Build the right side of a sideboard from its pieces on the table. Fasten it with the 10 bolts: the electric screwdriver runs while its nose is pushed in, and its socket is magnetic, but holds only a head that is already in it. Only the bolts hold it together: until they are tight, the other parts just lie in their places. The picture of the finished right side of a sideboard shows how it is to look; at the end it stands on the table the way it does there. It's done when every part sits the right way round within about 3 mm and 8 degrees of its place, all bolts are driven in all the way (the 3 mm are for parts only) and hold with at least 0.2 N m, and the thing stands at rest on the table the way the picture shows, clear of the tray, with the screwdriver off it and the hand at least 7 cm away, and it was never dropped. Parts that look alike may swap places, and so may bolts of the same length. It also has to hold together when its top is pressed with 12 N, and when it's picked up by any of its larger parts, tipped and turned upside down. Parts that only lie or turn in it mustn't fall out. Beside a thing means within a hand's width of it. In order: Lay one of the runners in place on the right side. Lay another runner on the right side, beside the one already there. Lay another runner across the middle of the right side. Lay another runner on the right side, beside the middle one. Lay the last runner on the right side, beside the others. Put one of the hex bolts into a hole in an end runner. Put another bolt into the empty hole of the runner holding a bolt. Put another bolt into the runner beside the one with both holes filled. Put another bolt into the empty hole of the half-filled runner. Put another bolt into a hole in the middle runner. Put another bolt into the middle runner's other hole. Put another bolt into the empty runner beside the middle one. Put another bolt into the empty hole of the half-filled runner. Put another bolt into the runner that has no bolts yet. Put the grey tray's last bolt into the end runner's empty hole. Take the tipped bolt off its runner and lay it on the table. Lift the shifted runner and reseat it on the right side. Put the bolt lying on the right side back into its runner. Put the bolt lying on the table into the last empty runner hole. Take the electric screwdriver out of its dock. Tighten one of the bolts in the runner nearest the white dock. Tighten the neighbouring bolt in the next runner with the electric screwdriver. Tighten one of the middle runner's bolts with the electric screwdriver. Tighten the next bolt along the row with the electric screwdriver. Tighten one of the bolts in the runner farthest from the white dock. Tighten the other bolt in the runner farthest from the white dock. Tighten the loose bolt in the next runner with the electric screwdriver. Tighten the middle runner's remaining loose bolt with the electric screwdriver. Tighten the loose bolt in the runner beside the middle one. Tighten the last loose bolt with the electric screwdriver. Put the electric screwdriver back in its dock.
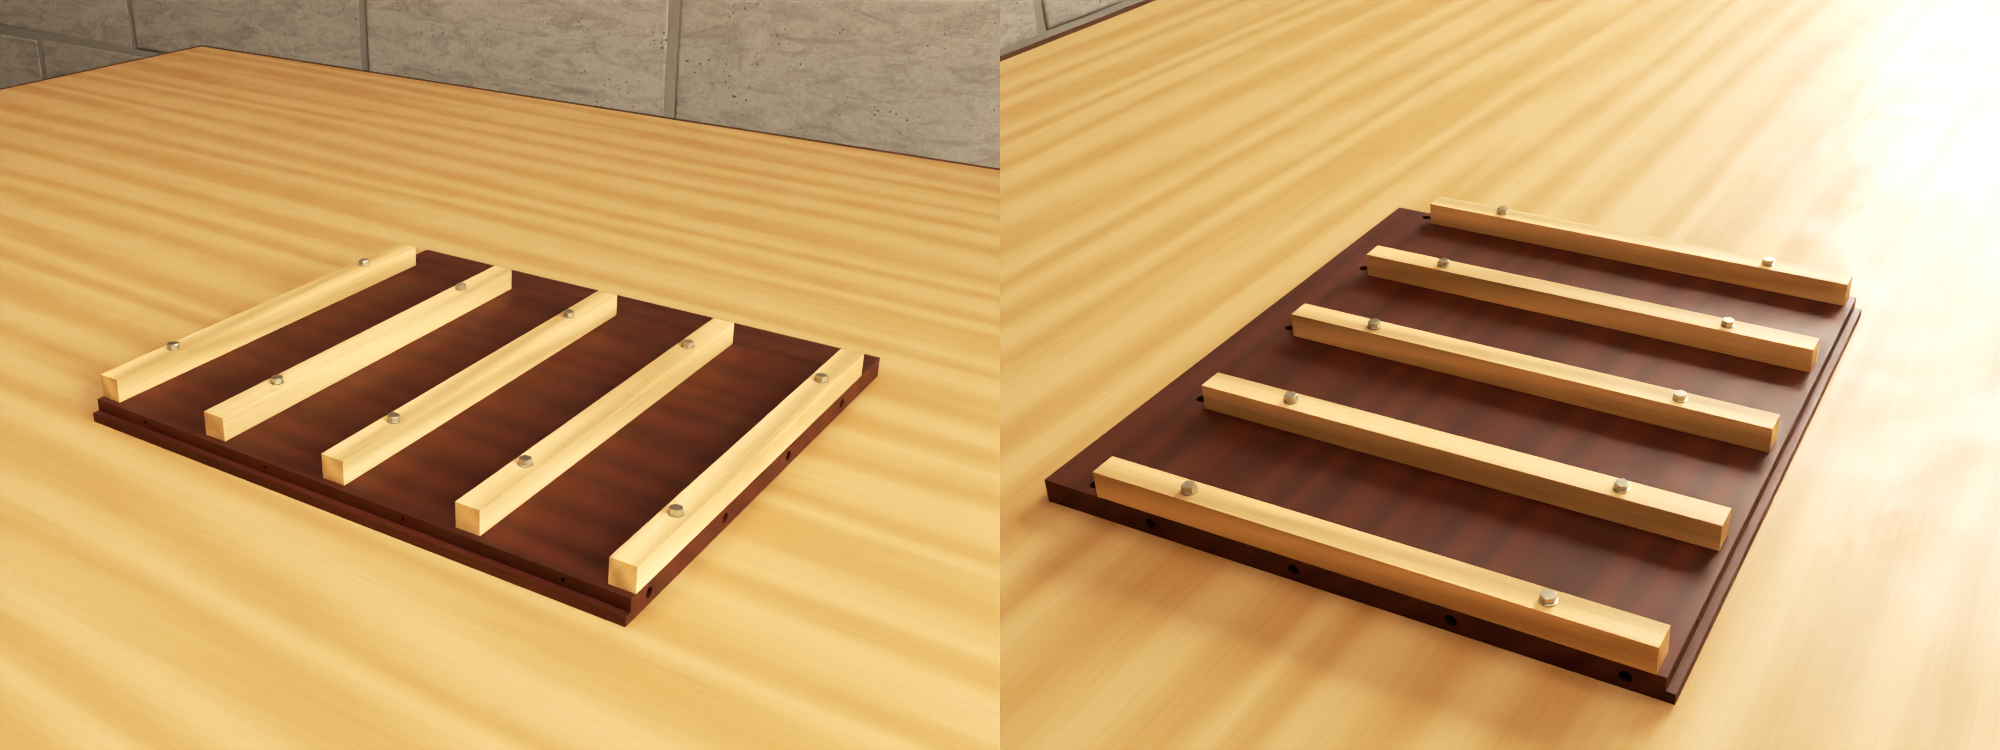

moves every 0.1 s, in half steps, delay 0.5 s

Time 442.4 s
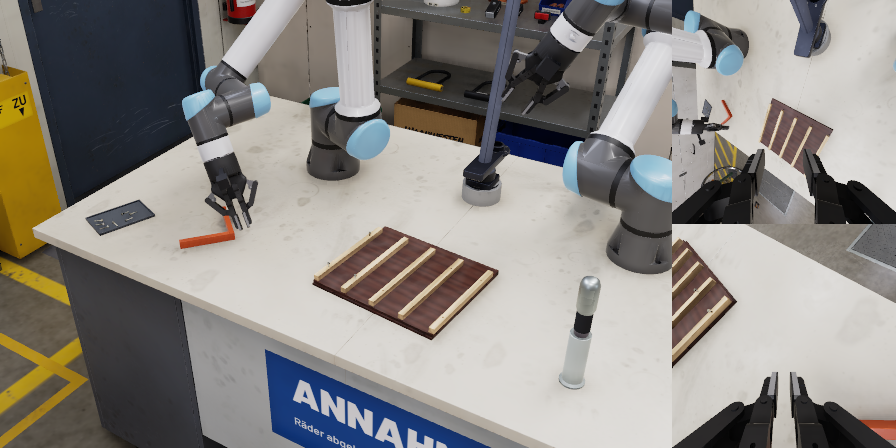C532 R437736627529590467404527489013 L590663623452587515583550474042

R411506546525528504500
R411506546525528504500
R411508546527528502500
R410512549527530502500
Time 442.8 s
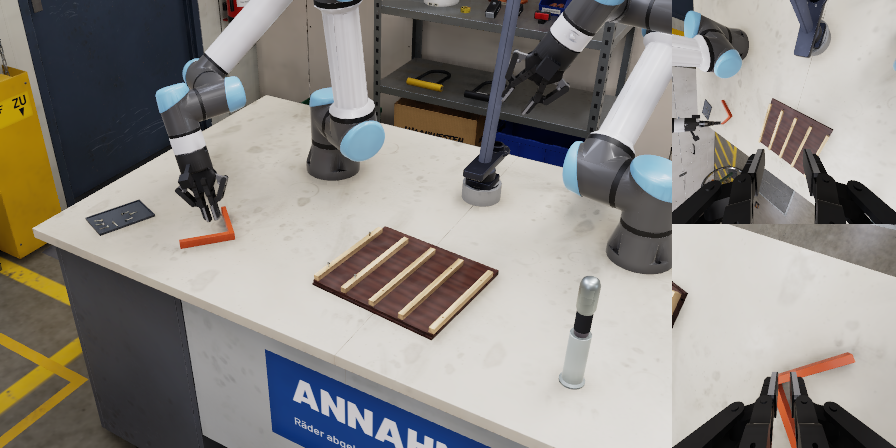C532 R417737637523595479404526514013 L590663623452587515583550474042

R412514548527528502500
R412518548527528502500
R414520544525528504500
R417520545524526502500
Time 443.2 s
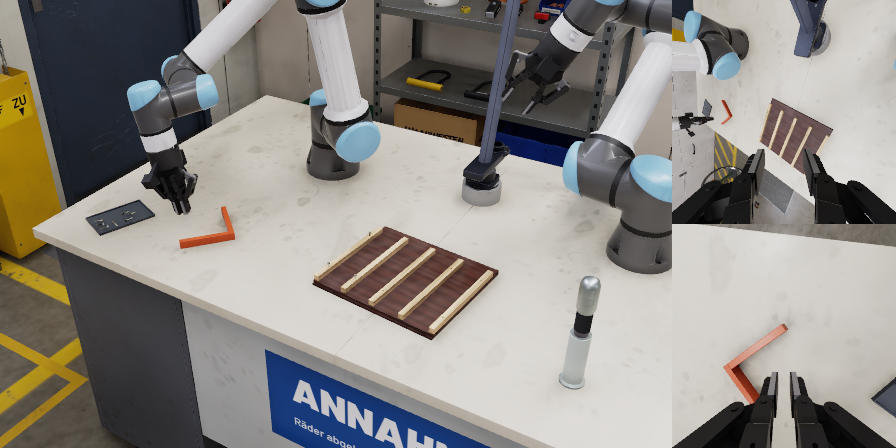C532 R398738647518598493410520538013 L590663623452587515583550474042

R434516534520520502500
R455512522515514502500
R476504510508508502500
R492502502
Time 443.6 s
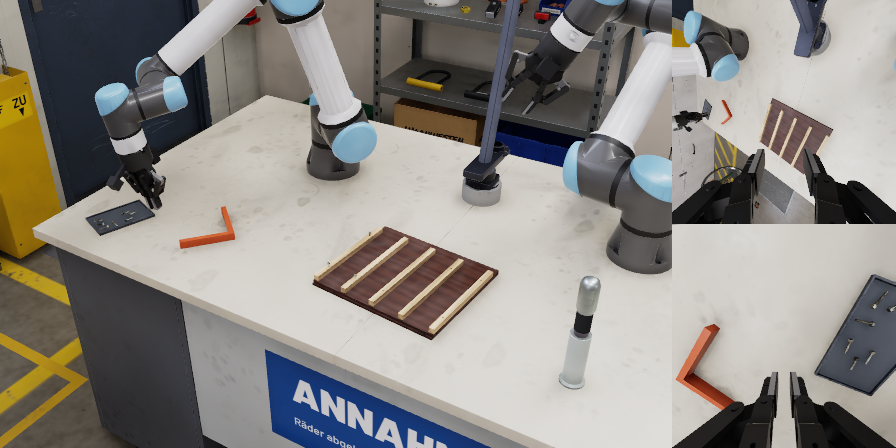C532 R379741658518598508420510560013 L590663623452587515583550474042

hold
hold
hold
hold
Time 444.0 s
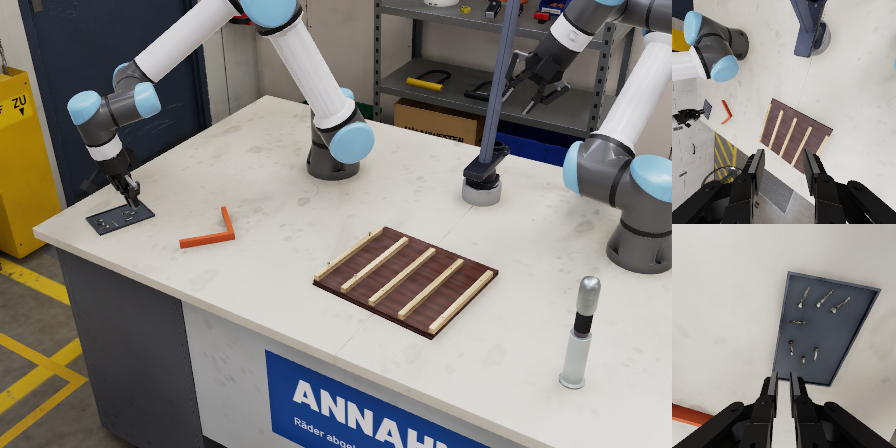C532 R367744664519597518429501571013 L590663623452587515583550474042

hold
hold
hold
hold
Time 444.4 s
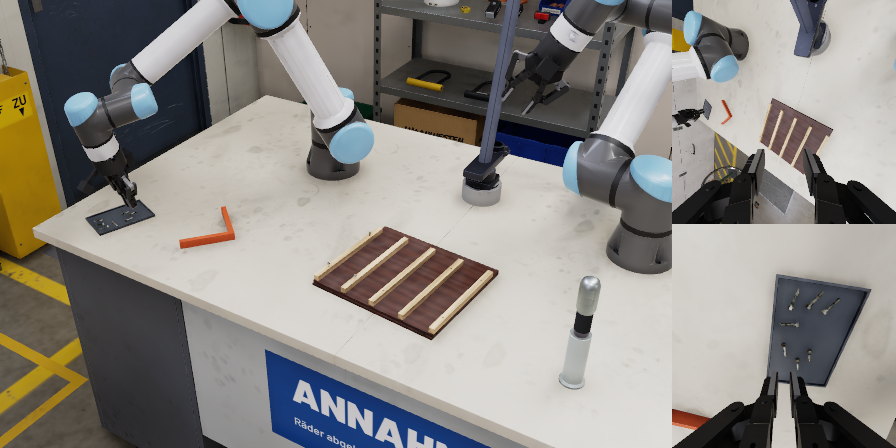C532 R366744664518597518430500571013 L590663623452587515583550474042

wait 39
R500502500502500499500
R496504498504498495500
R494508494509494492497
R492514491517492485500
R491520489521490481500
R489522490521488481500
R489520490519490484500
R491518493513492487500
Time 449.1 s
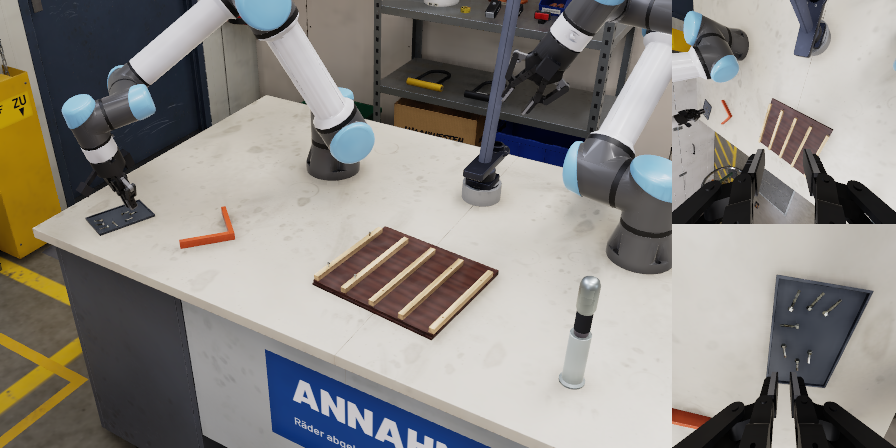C532 R366745664521595522428500570010 L590663623452587515583550474042

R495516496509496492500
R499512498
R500508500
R501508502
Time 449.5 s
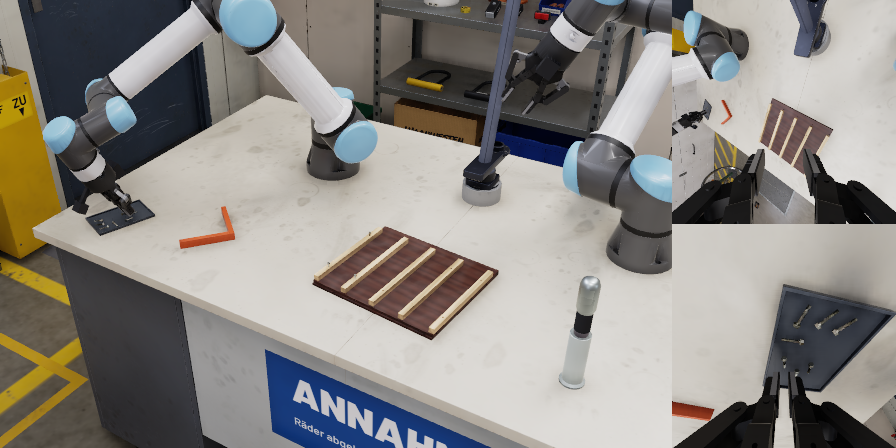C532 R364749661531588537423500564009 L590663623452587515583550474042

R502508499
R502506499
R502504499500500500495
hold
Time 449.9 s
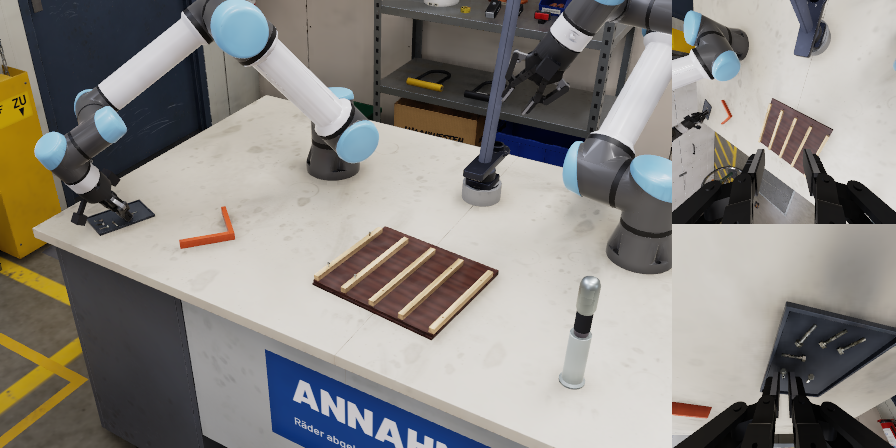C532 R363751661533585542422500562009 L590663623452587515583550474042

R502506499500500500494
hold
hold
hold
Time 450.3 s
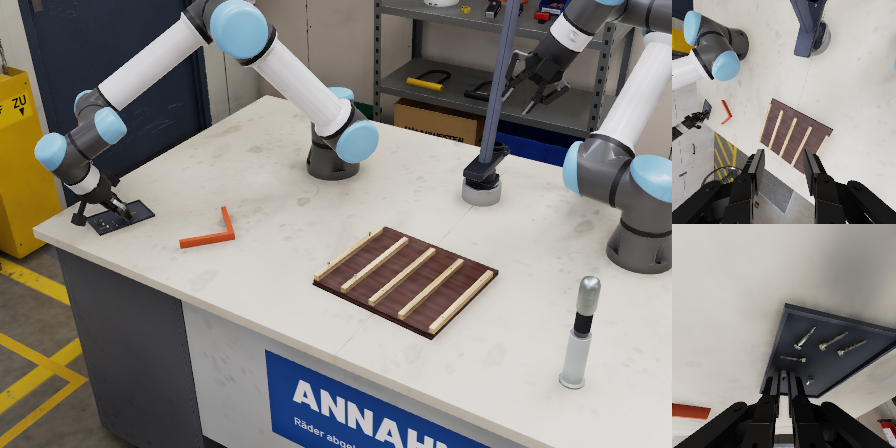C532 R363752661533585542422500562006 L590663623452587515583550474042

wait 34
R502500499
R503490498497500499500
R516476495495496499500
R534462491489490497500
R558456484482484497500
R577458480476480495500
R588464476474478495500
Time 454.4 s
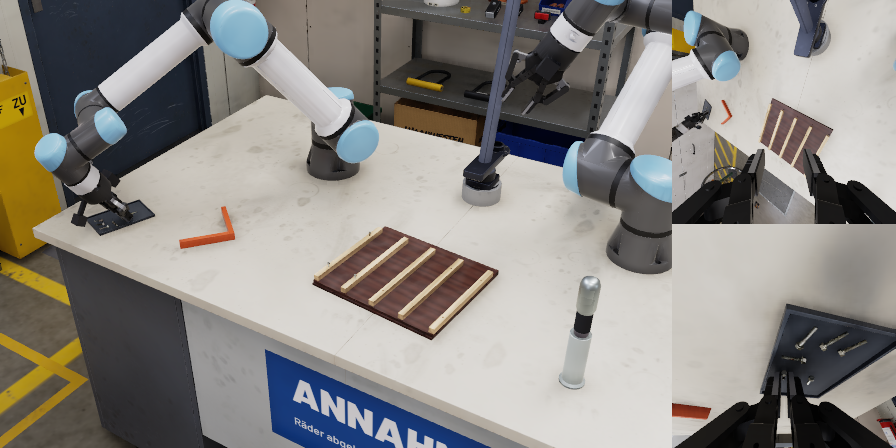C532 R363752661533585542422500562006 L590663623452587515583550474042

R590474472474476495500
R590482467473476493500
R588484468473478493500
R588486468473478493500
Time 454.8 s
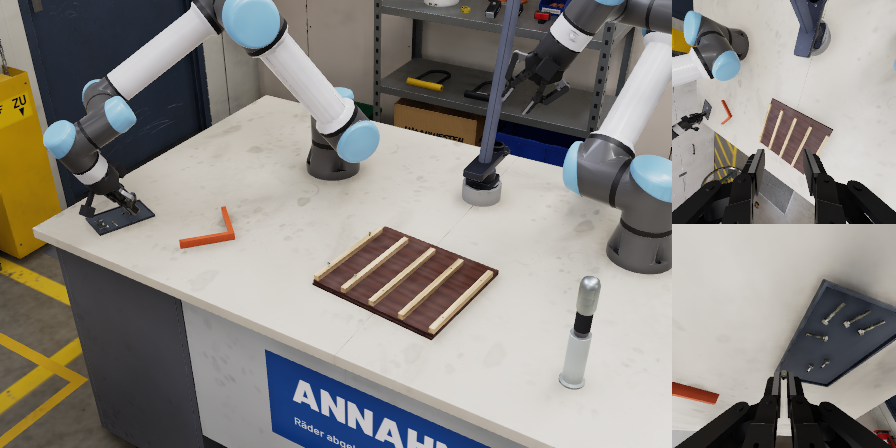C532 R373744658531588536416508555006 L590663623452587515583550474042

R591488465471478494500
R591492465471478494500
R595496464471476494500
R599500467471476494500
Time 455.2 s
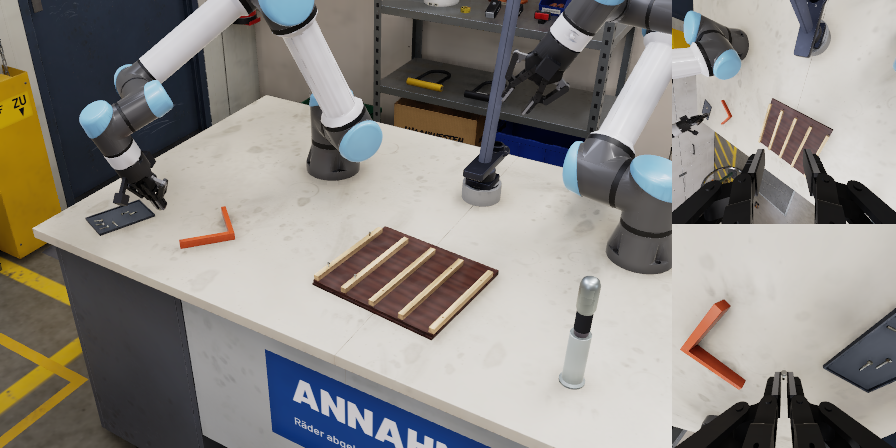C532 R392738652530593523409520536006 L590663623452587515583550474042

R598502469471478494500
R598502469470478492500
R600502468470478492500
R600502468471478494500
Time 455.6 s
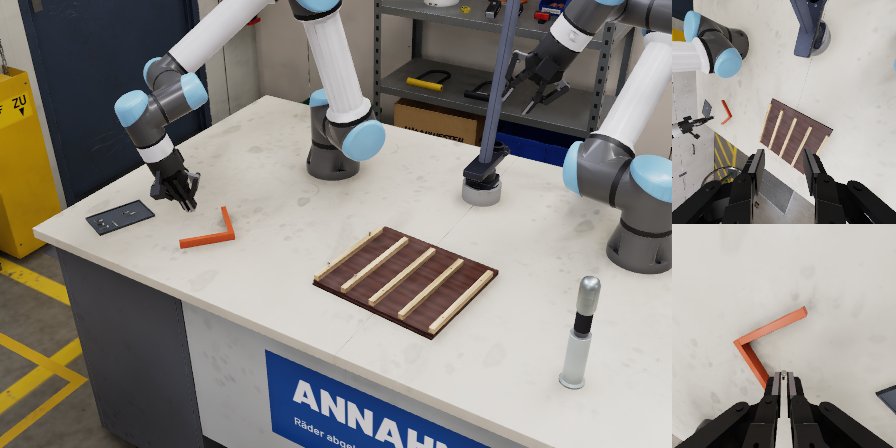C532 R412736644531595509405529514006 L590663623452587515583550474042

R600504468471478494500
R600504468471478494500
R601502470471478494500
R600502473470478492500
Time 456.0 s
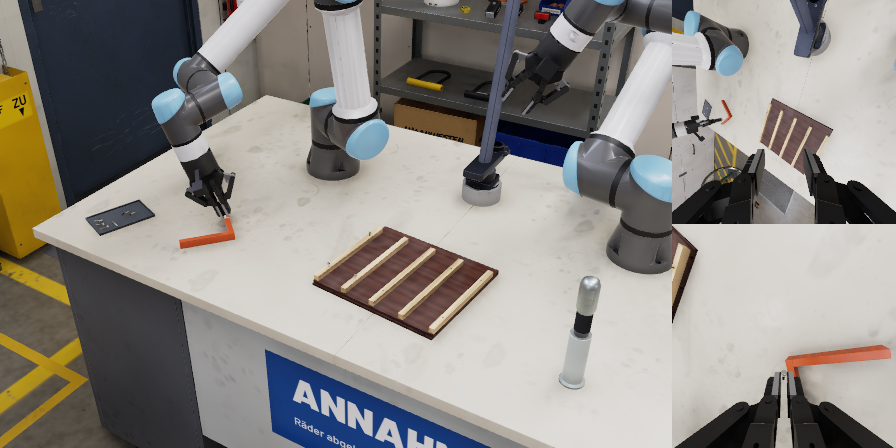C532 R434737637534594494406534490006 L590663623452587515583550474042

R600502476470478492500
R600504476471478494500
R598504477471478494500
R599506478470478492500
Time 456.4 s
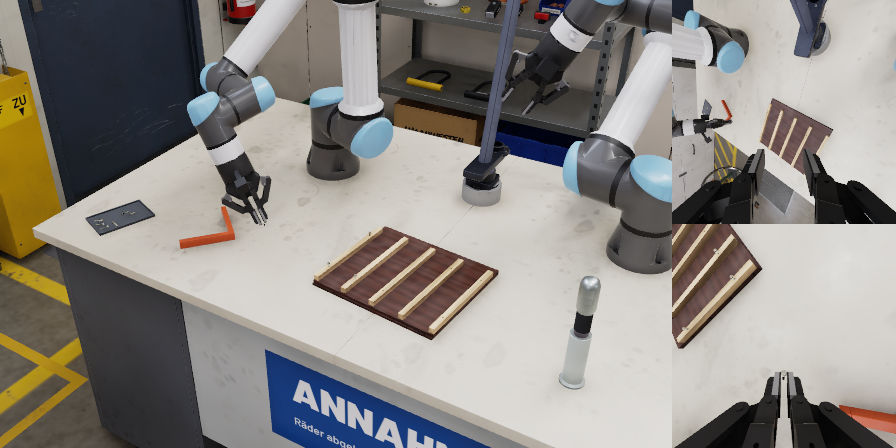C532 R456737630540590481411532467006 L590663623452587515583550474042

R602506479468478493500
R601504482469478495500
R601500482469478495500
R597500479471478494500
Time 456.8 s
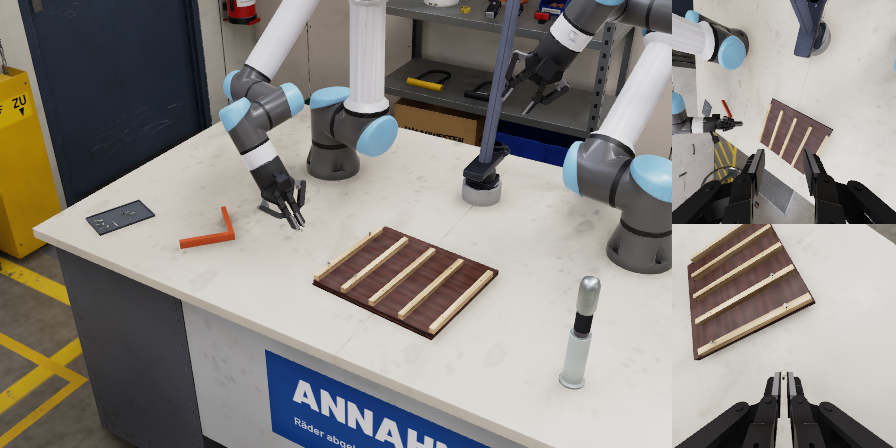C532 R478738625547583470420526446006 L590663623452587515583550474042

R591504481473478493500
R575512490475482494500
R556520497483488494500
R533522501491494496500
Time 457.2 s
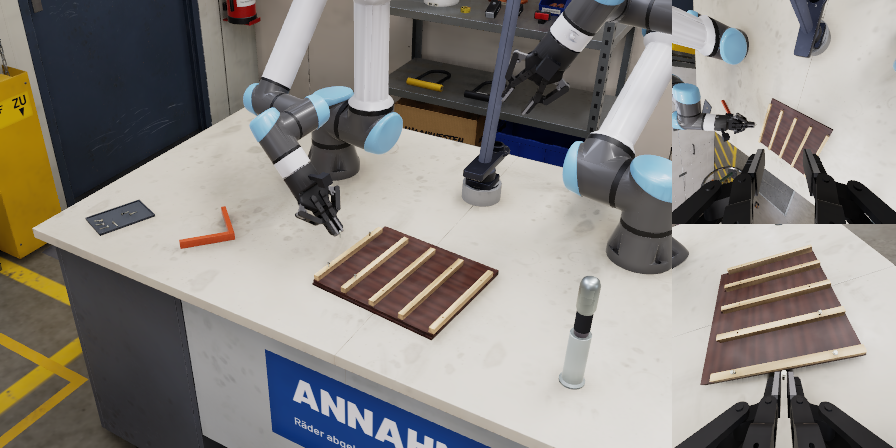C532 R501739621556573461432514428006 L590663623452587515583550474042

R515520502
R505514504
hold
hold
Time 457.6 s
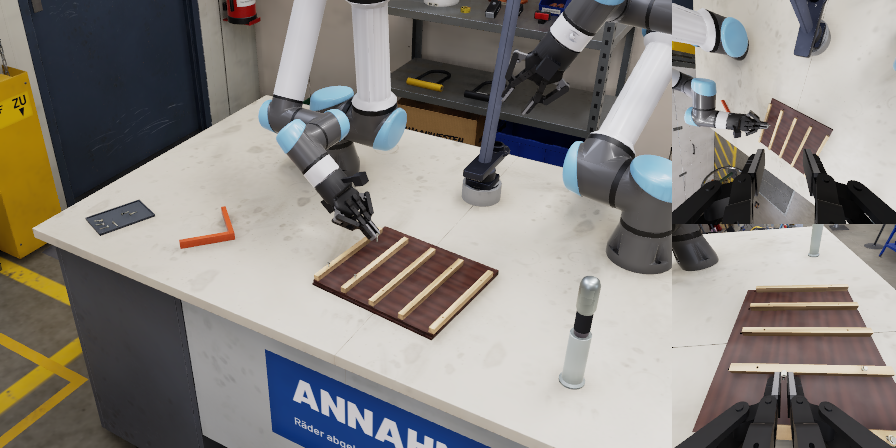C532 R519740618564564458444502417006 L590663623452587515583550474042

R499500498
hold
hold
hold
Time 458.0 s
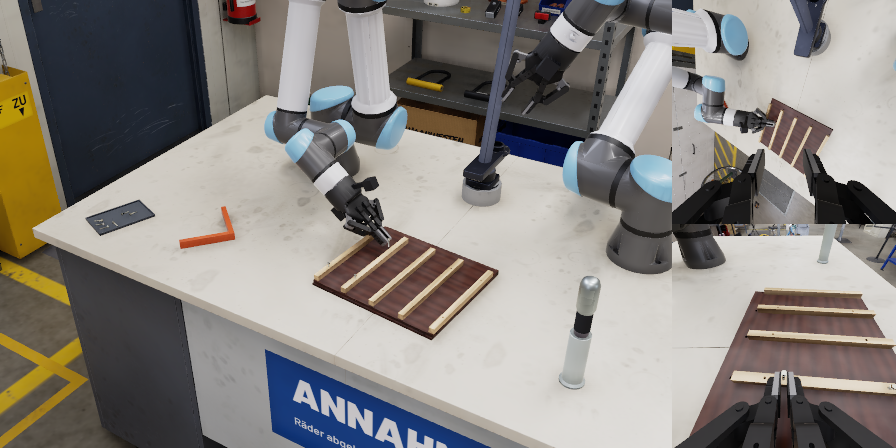C532 R522744619565562457445500416006 L590663623452587515583550474042

hold
hold
hold
hold
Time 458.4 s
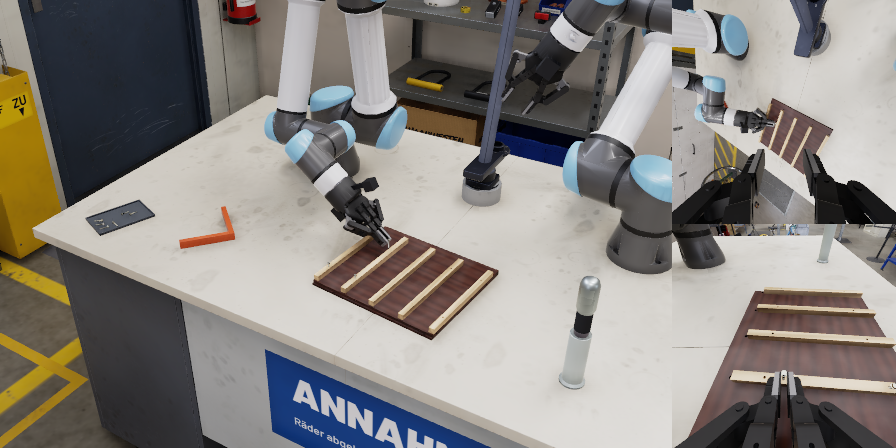C532 R522744618565562457445500417006 L590663623452587515583550474042

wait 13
R503500501
R505502504
R509502511
R513502513
R515502514
R514502515
R510502513
R507504508
R504506502
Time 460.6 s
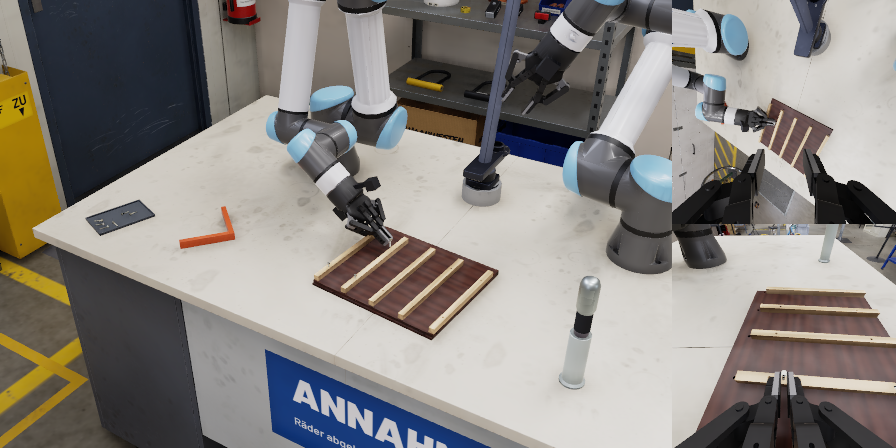C532 R524744620565562457445500417006 L590663623452587515583550474042

R502506499
hold
R500504500
R500506500
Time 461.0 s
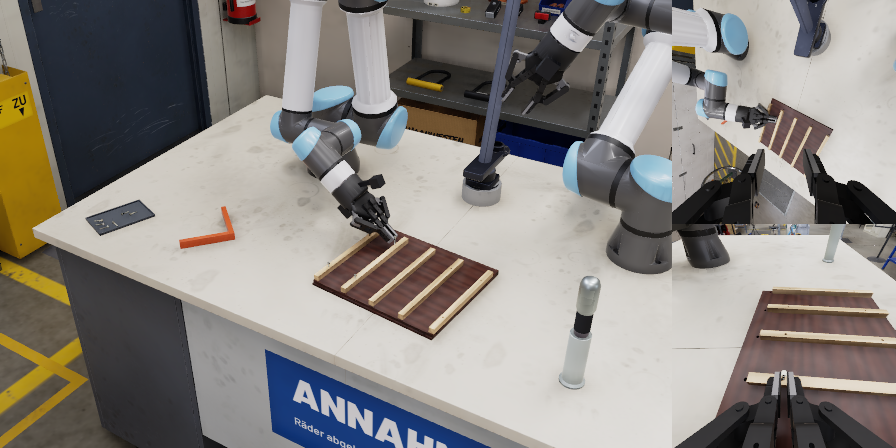C532 R526745623565562457445500417006 L590663623452587515583550474042

R500506500
hold
R500502500
hold
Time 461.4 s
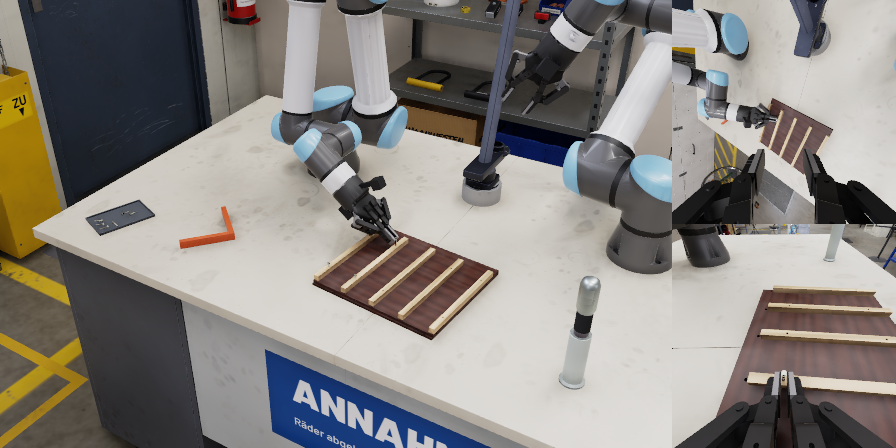C532 R527746623565562457445500417006 L590663623452587515583550474042

hold
hold
hold
hold
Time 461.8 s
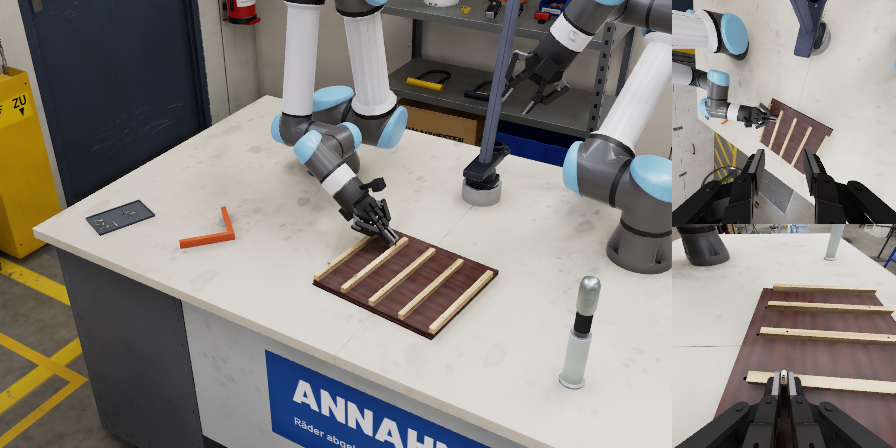C532 R527747623565562457445500417006 L590663623452587515583550474042

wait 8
R500500500500500500515
R500500500500500500506
hold
hold
hold
hold
R498494501
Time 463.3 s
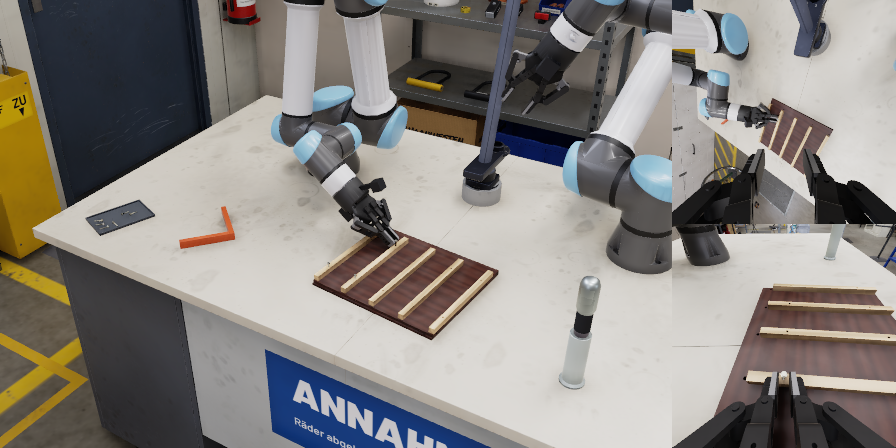C532 R527747623565562457445500417014 L590663623452587515583550474042

R493484504
R480474505503504501500
R460464503507508500500
R439464499513514502500
R420472491520522502500
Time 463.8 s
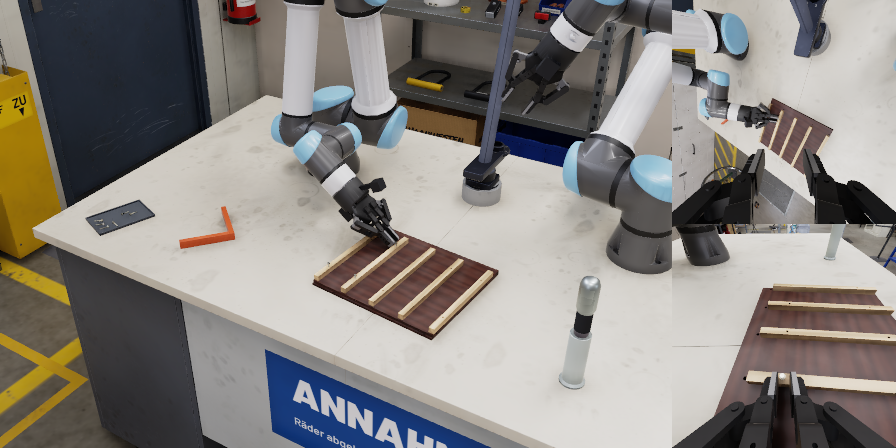C532 R526746623565562457445500417012 L590663623452587515583550474042

R408484487523526503500
R400490488524528502500
R395492492524528502500
R395492495523528503500
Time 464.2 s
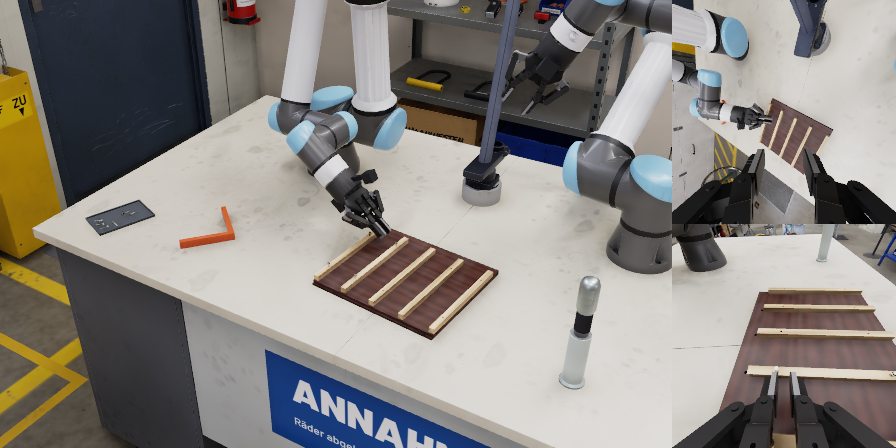C532 R518739623563564456440504420012 L590663623452587515583550474042

R394494498524526505500
R393498501524526505500
R394500505523526503500
R397500510523526503500
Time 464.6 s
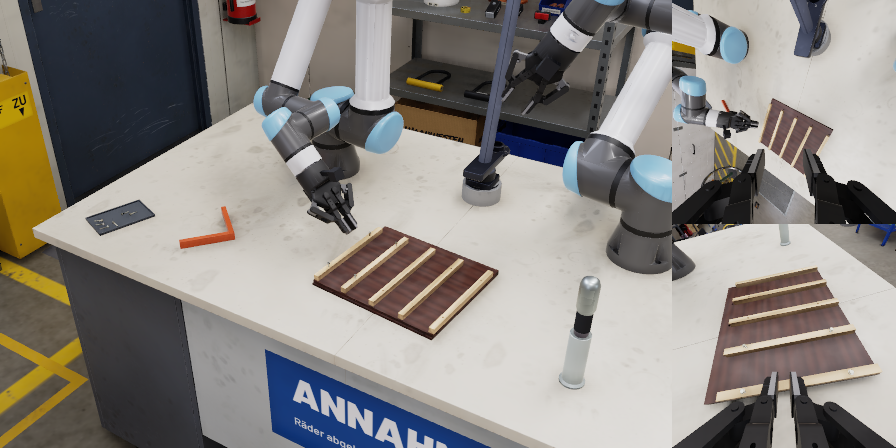C532 R497737621553572456425516436012 L590663623452587515583550474042

R397500515521524504500
R395500518521524504500
R394502521520524502500
R393502524522524501500
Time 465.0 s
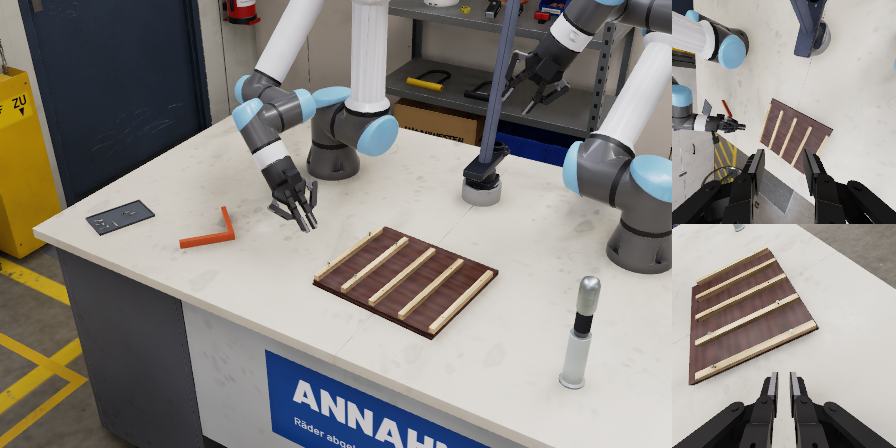C532 R474736622544580459414524455012 L590663623452587515583550474042

R396504529523524503500
R395504535521526504500
R400504539521526504500
R402502542523526503500
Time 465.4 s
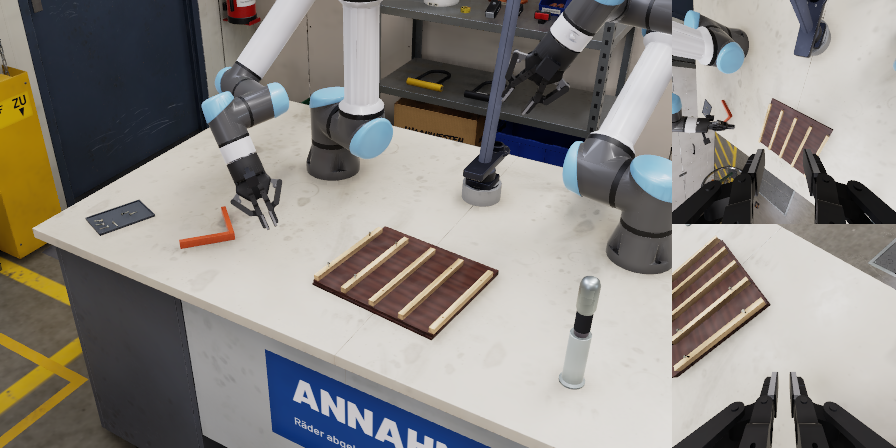C532 R451735626536586464407528475012 L590663623452587515583550474042

R403502544524526502500
R401502545523526503500
R402504547523526503500
R404506550525526504500
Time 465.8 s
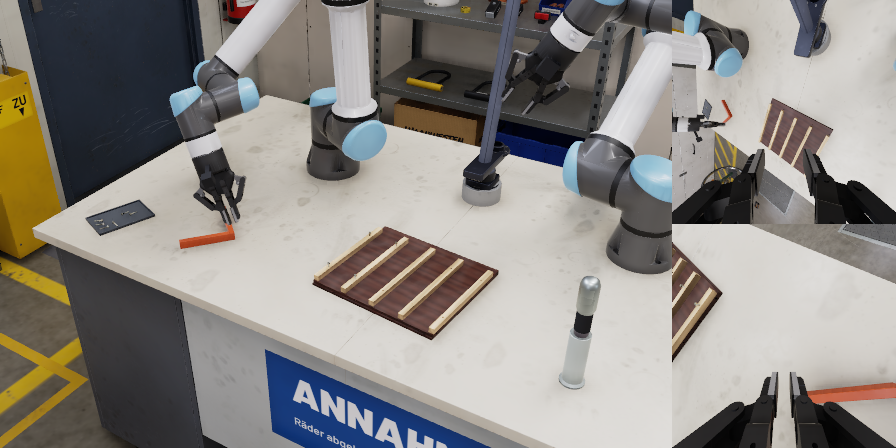C532 R429736633529591471404530498012 L590663623452587515583550474042

R408508552525528504500
R411508550524528502500
R416510550524528502500
R420512550525528504500
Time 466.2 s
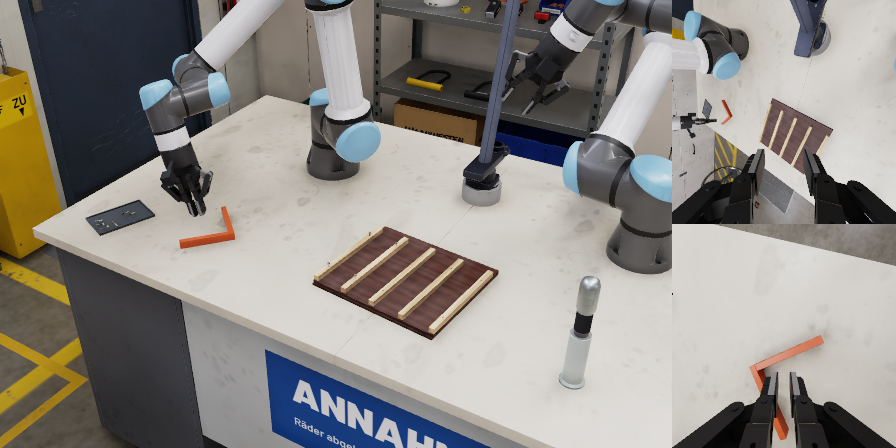C532 R408736643524595481406527521012 L590663623452587515583550474042

R423514550525530504500
R425514549525530504500
R427516546524528502500
R429518545524528502500
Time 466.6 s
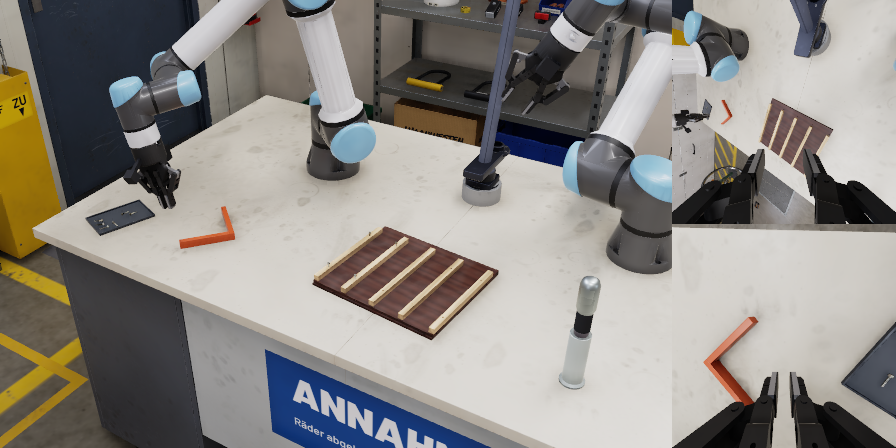C532 R388738654520598494413521545012 L590663623452587515583550474042

R442518539521522504500
R463512527515516502500
R479508515510510501500
R491504505
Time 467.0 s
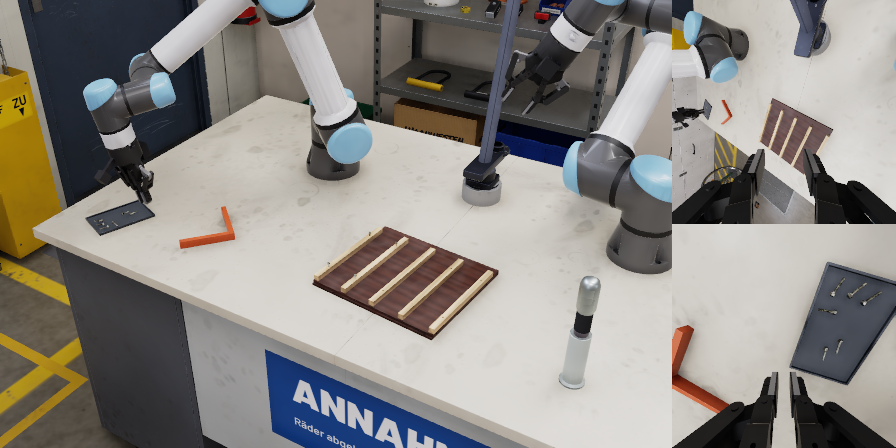C532 R372741665519598508425510566012 L590663623452587515583550474042

hold
hold
hold
hold
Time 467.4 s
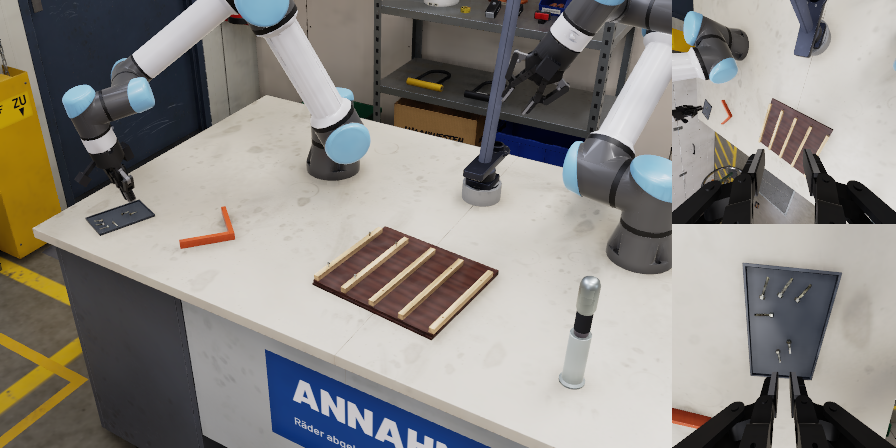C532 R363743672520597516435501576012 L590663623452587515583550474042

hold
hold
hold
hold
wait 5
